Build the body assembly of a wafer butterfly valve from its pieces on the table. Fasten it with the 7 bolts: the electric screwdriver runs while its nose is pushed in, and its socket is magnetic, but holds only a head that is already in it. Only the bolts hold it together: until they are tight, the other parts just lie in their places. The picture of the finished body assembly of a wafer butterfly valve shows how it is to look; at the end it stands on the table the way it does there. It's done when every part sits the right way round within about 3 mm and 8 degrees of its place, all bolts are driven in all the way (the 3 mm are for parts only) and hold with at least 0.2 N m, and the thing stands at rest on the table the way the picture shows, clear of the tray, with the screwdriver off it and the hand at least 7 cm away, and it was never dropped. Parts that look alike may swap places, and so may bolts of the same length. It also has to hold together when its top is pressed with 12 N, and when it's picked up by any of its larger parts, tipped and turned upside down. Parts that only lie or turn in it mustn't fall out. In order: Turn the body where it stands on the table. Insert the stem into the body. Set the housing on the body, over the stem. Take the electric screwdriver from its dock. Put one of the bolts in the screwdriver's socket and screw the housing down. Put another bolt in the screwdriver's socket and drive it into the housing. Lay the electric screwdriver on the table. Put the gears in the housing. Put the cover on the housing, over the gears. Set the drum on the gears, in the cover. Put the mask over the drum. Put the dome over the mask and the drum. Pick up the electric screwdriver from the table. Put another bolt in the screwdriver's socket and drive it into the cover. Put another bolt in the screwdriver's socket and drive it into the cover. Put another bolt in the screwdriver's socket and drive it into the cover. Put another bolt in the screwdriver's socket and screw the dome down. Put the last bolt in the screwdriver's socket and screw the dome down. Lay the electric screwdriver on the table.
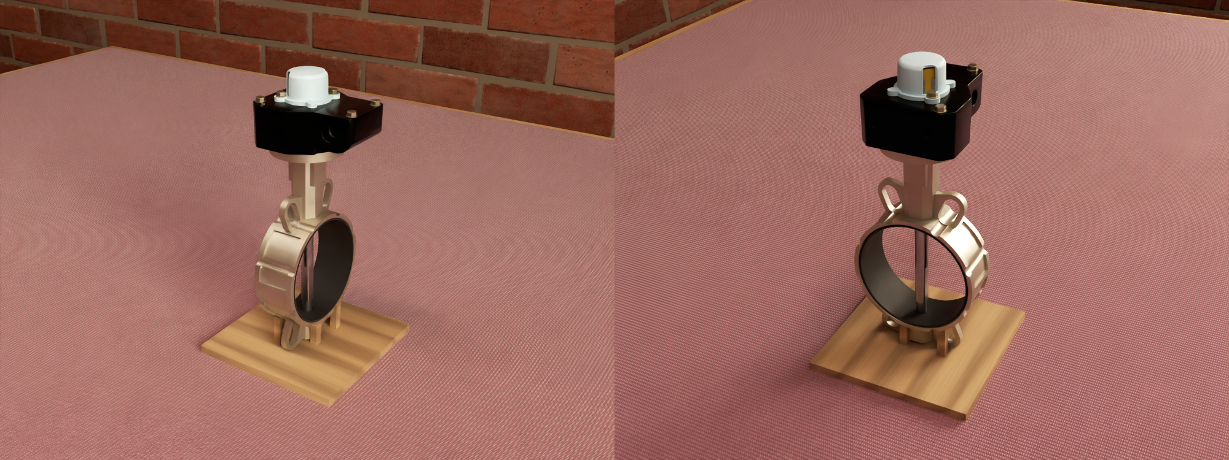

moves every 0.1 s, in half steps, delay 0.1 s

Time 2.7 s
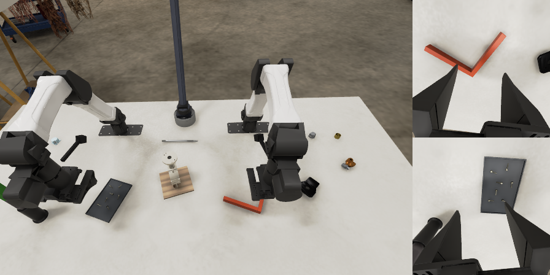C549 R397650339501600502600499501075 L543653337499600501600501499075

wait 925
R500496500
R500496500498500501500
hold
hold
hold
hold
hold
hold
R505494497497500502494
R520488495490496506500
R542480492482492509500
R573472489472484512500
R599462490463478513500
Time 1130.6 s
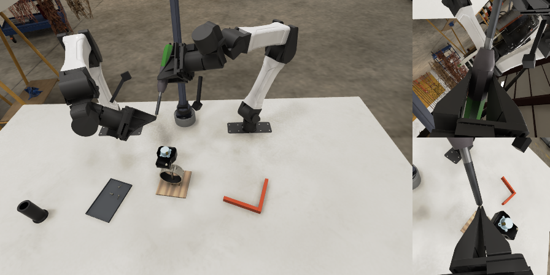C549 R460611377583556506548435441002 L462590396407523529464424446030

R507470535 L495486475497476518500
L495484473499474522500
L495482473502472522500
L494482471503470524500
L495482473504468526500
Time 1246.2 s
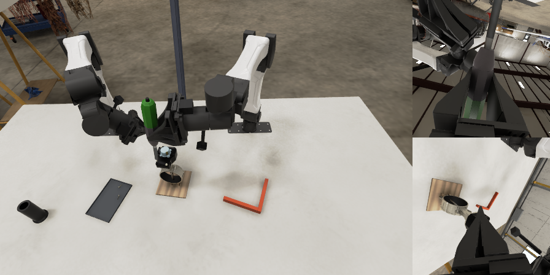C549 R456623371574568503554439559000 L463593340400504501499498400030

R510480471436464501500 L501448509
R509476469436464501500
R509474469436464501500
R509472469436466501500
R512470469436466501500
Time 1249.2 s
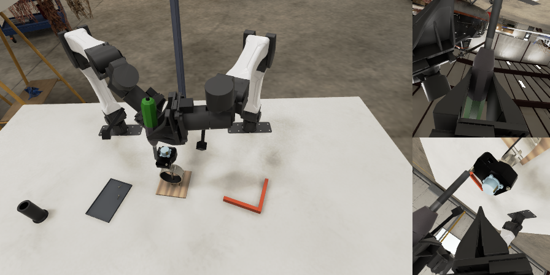C549 R469609355572564472457572555000 L462593340400503502498497400030

R511500491
R507506496
R505508497486494499500
R503506498
R503500501
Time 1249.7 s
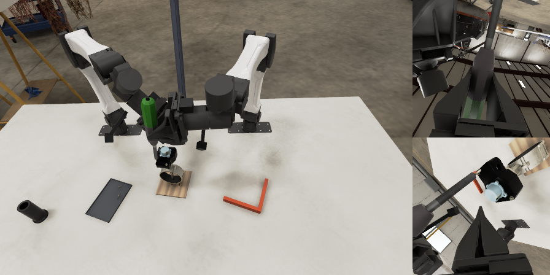C549 R470612354571563469450577540000 L462593340400503502498497400030

R502498499493498497500
R500496500496498498500
R500496500499500498500
hold
hold
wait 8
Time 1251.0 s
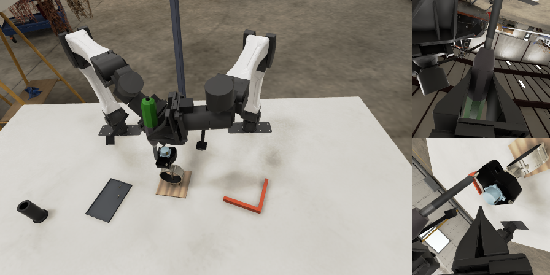C549 R470613353571563469450577540000 L462593340400503502498497400030

hold
hold
hold
hold
hold
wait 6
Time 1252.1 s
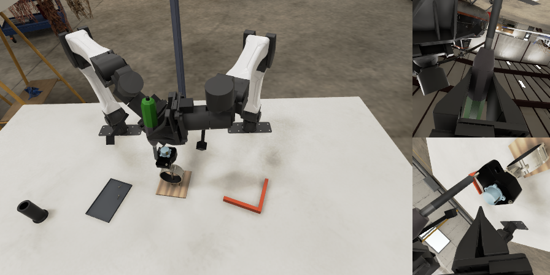C549 R470613353571563469450577540000 L462593340400503502498497400030

hold
hold
hold
hold
hold
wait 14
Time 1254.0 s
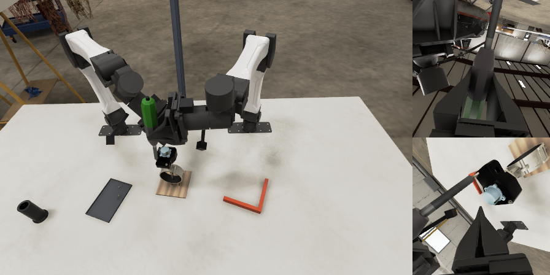C549 R470613353571563469450577540000 L462593340400503502498497400030

hold
R507500503497496499500 L502448508480502510500
R512504504495494499500
R515510505 L503448505
R512514504496494500500
R510518506
R508516505498496501500 L502448508
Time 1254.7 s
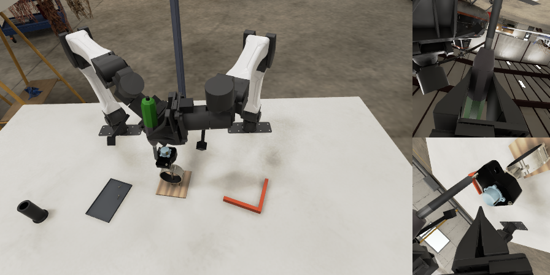C549 R471614354572563469449577539000 L462593340400503501498497400030

R507516503498496501500 L502456511
R503520505502496503500 L501464513483506510500
R501528509503496505500 L501470513
R497536511507498508500 L503474512
R493548516512498512500 L503476512
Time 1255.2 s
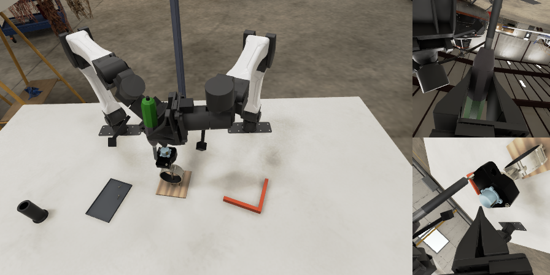C549 R471616354571563470449576539000 L462593340400503502498497400030

R488558519514498515500 L502470511485504509500
R482572525520500521500 L501458509
R475584529524500525500 L501450506480502510500
R472588531525500527500 L501448506
hold
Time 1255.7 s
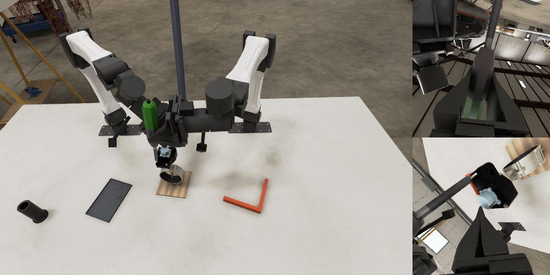C549 R471617354571564471448576540000 L462595340400503502498498400030

R468584528527502526500
R465582528527504526500
R465580528
hold
hold
hold
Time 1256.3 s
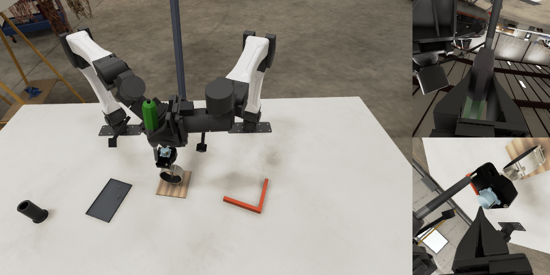C549 R471617354571564470448576540000 L462595340400503502498498400030

hold
hold
hold
hold
hold
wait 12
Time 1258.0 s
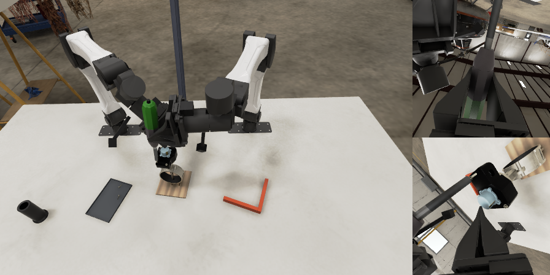C549 R471617354571564470448576540000 L462595340400503502498498400030

hold
hold
hold
hold
hold
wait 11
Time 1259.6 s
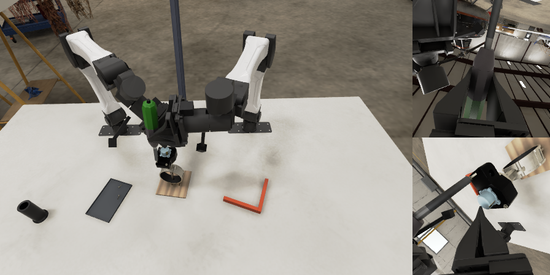C549 R471617354571564470448576540000 L462595340400503502498498400030

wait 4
L498454508
L494462513480504510500
L493466511
L494468506480500510500
L496470505
L496472505
L496472505482500509500
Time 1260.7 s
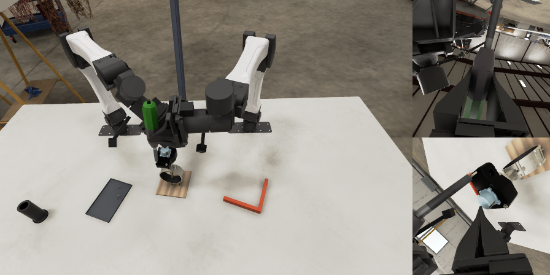C549 R471617354571564470448576540000 L462595340400503502498497400030

L496474505484500508500
L496480505487500505500
L496488505491500505500
L496488505
L496488505491500505500
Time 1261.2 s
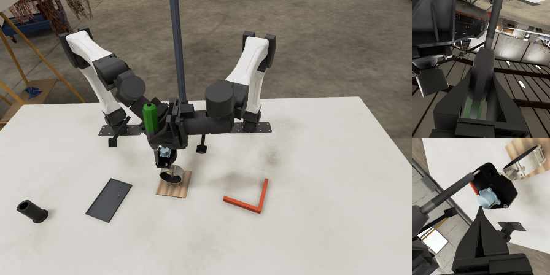C549 R471617354571564470448576540000 L462597340400503502498498400030

L496482505
hold
hold
hold
hold
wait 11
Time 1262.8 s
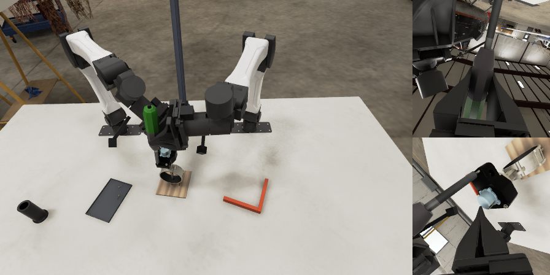C549 R471617354571564470448576540000 L462598340400503501499499400030

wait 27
L497472511489502504500
L500472516487500501500
L493482509489500497500
L487496501491500493500
L483500499494500490500
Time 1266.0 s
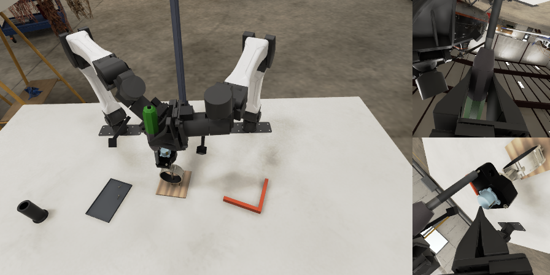C549 R471617354571564470448576540000 L461598340400504501498498400030

L480502498497500488500
L479504496498500485500
L478506499498500485500
L479508501498500485500
L481508500496500486500
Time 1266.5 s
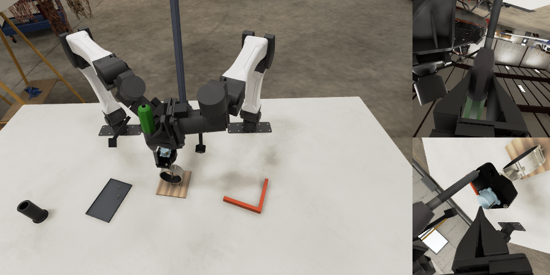C549 R471617354571564470448576540000 L460599341401510502498497400030

L483508499497500488500
L485510498498500489500
L489520497503498489500
L491534496509498488500
L493550497514496485500
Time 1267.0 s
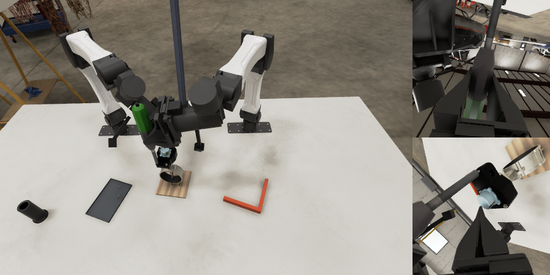C549 R471617354571564470448576540000 L458599341401515501498495400030

L496566498520496483500
L499588498527494479500
L502612499532494476500
L504628500537492473500
L507642503543492470500
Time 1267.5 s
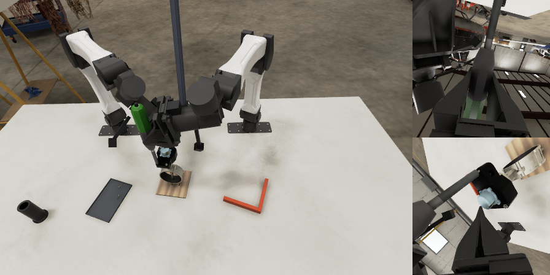C549 R471617354571564470448576540000 L458599341401517501498496400030

L510656506547492465500
L512666509550490463500
L512670509552490462500
hold
hold
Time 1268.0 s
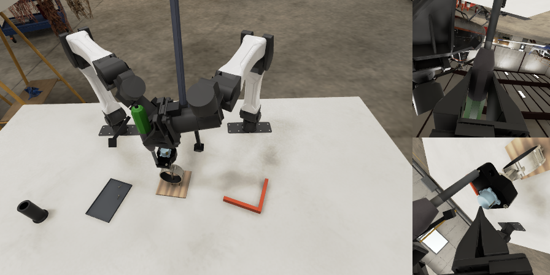C549 R471617354571564470448576540000 L457601341401517501498497400030

hold
L512668509
hold
L512668509
L513666511
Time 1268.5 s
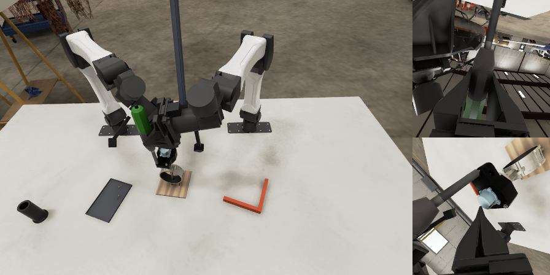C549 R471617354571564470448576540000 L457601341401517501499497400030

L516648516547490465500
L520628521542490468500
L520622521540490469500
L520622521
hold
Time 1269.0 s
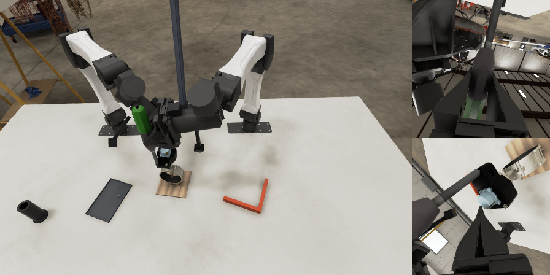C549 R471617354571564470448576540000 L458601341401517501499496400030

hold
hold
L517624518
hold
hold
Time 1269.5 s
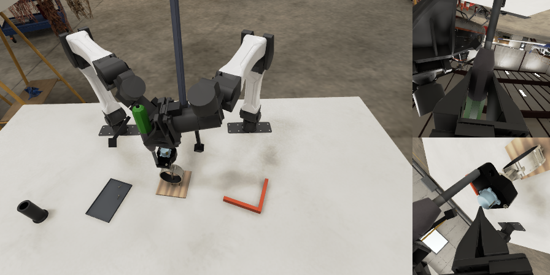C549 R471617354571564470448576540000 L458601341401517500499495400030

hold
hold
L517624518
hold
hold
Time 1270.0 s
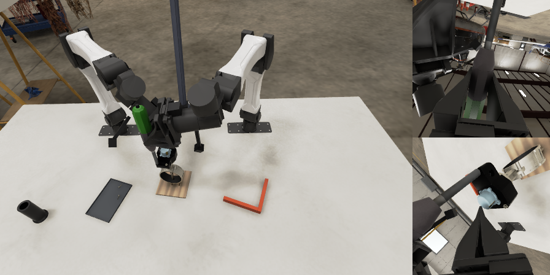C549 R471617354571564470448576540000 L458601341401517500499495400030

L519624517
hold
hold
hold
L517624518
